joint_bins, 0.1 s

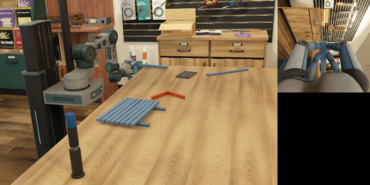R joints -95 21 69 117 15 -102 60, 193 667 782, 22 97 10, 68 -22 70, 29, tips 0 -25 157, 23 0 157, 0 23 157, -25 0 157. Torso joints 470. Base. Camera 994 -1667 1400, -30 90 -32, 95 30 -5

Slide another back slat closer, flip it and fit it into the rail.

114 148 136 112 132 118 134 23 128 128 128 128 128 128 128 128 128 128 128 128 118 128 128 128
